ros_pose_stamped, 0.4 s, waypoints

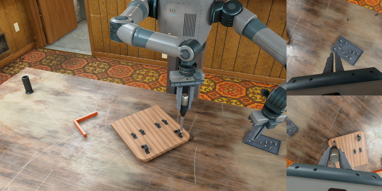R 613 127 199, -1 -1 -100, 45 -89 0, 32. L 554 436 67, -23 -14 -96, -52 86 -1, 7. Base. Camera 1486 259 857, -77 -28 -57, -33 94 -1
right_pose: {position: {x: 0.6134, y: 0.1271, z: 0.1991}, orientation: {x: 0.973, y: 0.232, z: -0.005, w: 0.002}}
right_gripper: {position: 0.0320}
left_pose: {position: {x: 0.5536, y: 0.4357, z: 0.0672}, orientation: {x: 0.265, y: -0.954, z: 0.039, w: 0.132}}
left_gripper: {position: 0.0074}
base: {forward: 0.0000, left: 0.0000, turn_left: 0.000}

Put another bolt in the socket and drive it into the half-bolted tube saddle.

right_pose: {position: {x: 0.6124, y: 0.1272, z: 0.2009}, orientation: {x: 0.973, y: 0.232, z: -0.005, w: 0.003}}
right_gripper: {position: 0.0220}
left_pose: {position: {x: 0.5543, y: 0.4942, z: 0.0572}, orientation: {x: 0.013, y: -1.000, z: -0.003, w: -0.019}}
left_gripper: {position: 0.0087}
base: {forward: 0.0001, left: 0.0000, turn_left: 0.000}
